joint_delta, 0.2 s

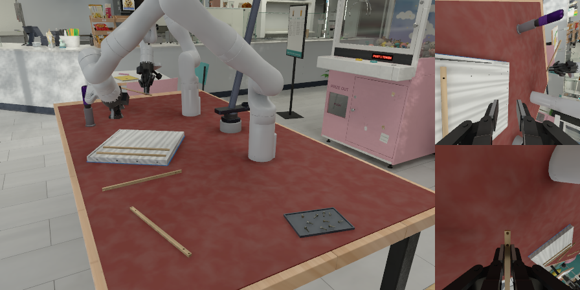R joints -52 24 18 130 -35 56 -64, 254 -472 125, 21 46 -86, -37 86 37, 8. L joints -7 53 -33 83 -27 61 28, 497 13 160, -33 -70 -64, -33 -55 77, 30. Camera 730 1251 489, -44 -82 -36, -88 47 0

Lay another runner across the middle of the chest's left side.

R479514449502467523627492 L466559461477452536531500
